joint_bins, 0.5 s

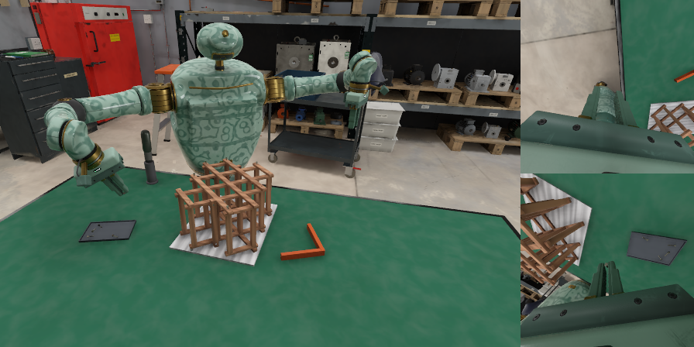R joints 105 68 -87 82 -108 125 152, 492 -396 184, -20 39 -90, -1 -92 -39, 6. L joints 122 76 -86 106 158 -143 123, 440 419 274, 0 0 -100, 56 -83 0, 26. Torso joints 223. Base. Camera 1312 -309 628, -82 33 -47, 37 93 2

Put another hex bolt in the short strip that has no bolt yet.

116 131 157 158 151 72 135 0 128 128 128 128 128 128 128 61 128 128 128 128
